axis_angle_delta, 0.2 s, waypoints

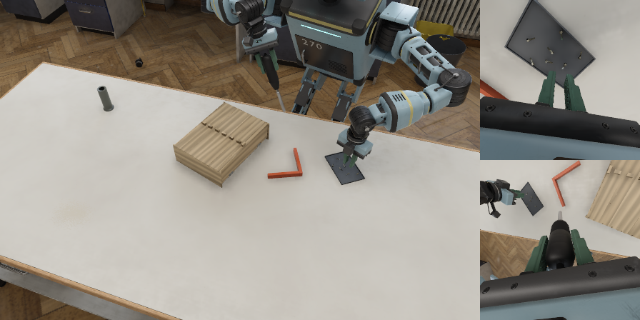R 512 -29 353, 2 41 -91, 45 -82 -36, 36. L 502 317 69, 0 0 -100, 21 98 0, 16. Base. Camera 1453 501 1107, -54 -38 -75, -56 83 -2

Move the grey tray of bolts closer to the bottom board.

right position: 0.1 0.3 0.2; rotation: 0.86 0.52 -0.04 1.0; gripper: 0.0
left position: 0.4 0.4 -0.1; rotation: 0.00 0.00 -1.00 9.4; gripper: 1.0
base: 0.0 0.0 0.0
